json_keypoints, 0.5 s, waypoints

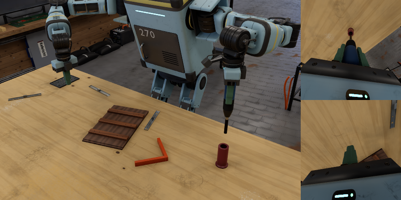R 452 -270 154, 0 0 -100, -98 20 0, 0. L 374 528 297, 0 0 -100, -87 -50 0, 35. Base. Camera 1262 930 836, -66 -56 -50, -63 78 -3
{"right": {"points": [452.4, -270.4, 273.6, 462.1, -272.0, 153.5, 442.5, -268.0, 153.6]}, "left": {"points": [373.7, 527.9, 417.4, 349.6, 513.8, 297.4, 397.6, 541.5, 297.3]}, "base": [0.0, 0.0, 0.000]}

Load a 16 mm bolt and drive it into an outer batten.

{"right": {"points": [451.5, -271.8, 273.0, 461.5, -273.4, 153.0, 441.2, -269.4, 153.0]}, "left": {"points": [373.9, 526.3, 429.0, 364.9, 520.9, 309.1, 382.6, 531.1, 309.0]}}
